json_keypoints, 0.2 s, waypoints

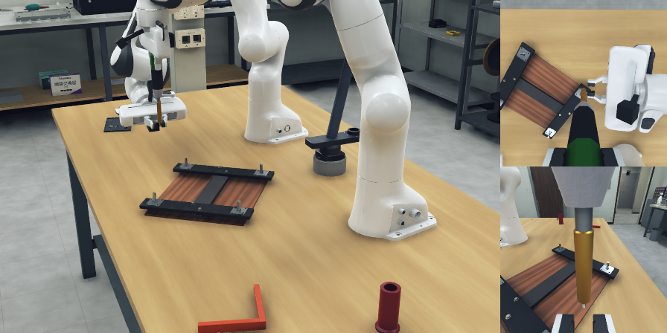R 478 -176 162, 0 98 -21, 100 0 0, 16. L 479 -153 348, 2 0 -100, 0 -100 0, 30. Camera 908 1616 789, -34 -86 -39, -93 38 -1
{"right": {"points": [478.2, -293.1, 186.9, 460.2, -175.7, 161.8, 496.4, -175.8, 161.9]}, "left": {"points": [477.3, -152.5, 468.0, 479.6, -177.4, 348.0, 479.3, -127.9, 348.0]}}

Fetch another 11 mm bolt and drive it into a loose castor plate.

{"right": {"points": [477.5, -326.6, 194.1, 461.0, -210.2, 164.2, 497.1, -210.2, 166.2]}, "left": {"points": [478.8, -145.9, 473.0, 481.0, -156.0, 353.0, 481.0, -135.9, 353.0]}}
